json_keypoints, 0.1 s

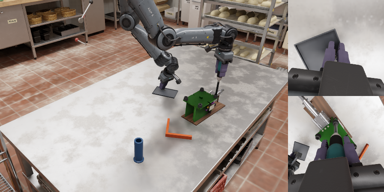R 533 -39 1025, 0 0 -100, 19 -98 0, 34. L 281 250 780, -20 31 -93, 83 55 0, 10. Base. Camera 51 -1184 1616, 6 84 -53, 100 -7 1
{"right": {"points": [534.0, -39.5, 1145.2, 528.3, -12.5, 1025.3, 538.6, -65.7, 1025.1]}, "left": {"points": [305.6, 212.5, 891.6, 293.5, 258.5, 780.4, 268.8, 242.1, 780.2]}, "base": [0.0, 0.0, 0.000]}

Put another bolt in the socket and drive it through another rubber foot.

{"right": {"points": [532.0, -39.9, 1141.2, 527.3, -18.2, 1021.2, 535.7, -62.1, 1021.2]}, "left": {"points": [305.2, 212.5, 891.6, 293.2, 258.5, 780.4, 268.4, 242.0, 780.3]}, "base": [-0.1, -0.1, 0.000]}
